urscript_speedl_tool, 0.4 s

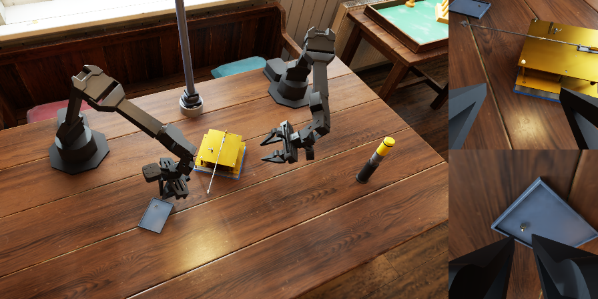R -131 945 541, -41 88 -22, 46 0 -89, 14. L 198 848 666, -74 67 1, 3 1 100, 60. Camera 1001, 6 78 62, 100 -7 0

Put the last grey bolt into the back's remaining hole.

speedl(in_tool([-0.006, 0.002, 0.081, 0.04, -0.02, 0.08]), a=5) # right
rq_move(200) # right
speedl(in_tool([0.000, 0.000, 0.000, 0.00, 0.00, 0.00]), a=5) # left
rq_move(25) # left
